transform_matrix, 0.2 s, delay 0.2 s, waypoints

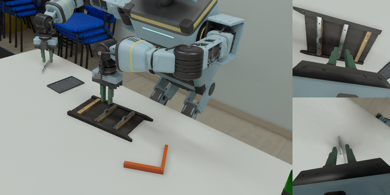R 353 -569 787, -1 0 -100, -65 76 1, 27. L 472 -1 839, 1 0 -100, 17 -98 0, 22. Base. Camera 1208 744 1461, -69 -52 -50, -63 77 8
right matrix: -0.757 -0.653 -0.008 0.353 -0.653 0.757 0.003 -0.569 0.004 0.007 -1.000 0.787; gripper: 0.027
left matrix: 0.985 0.174 0.010 0.472 0.174 -0.985 0.002 -0.001 0.010 0.000 -1.000 0.839; gripper: 0.022
base: 0.000 0.000 0.000

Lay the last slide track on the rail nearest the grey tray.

right matrix: -0.769 -0.639 -0.006 0.355 -0.639 0.769 0.003 -0.569 0.003 0.006 -1.000 0.774
left matrix: 0.986 0.164 0.007 0.472 0.164 -0.986 0.001 -0.001 0.007 0.000 -1.000 0.839
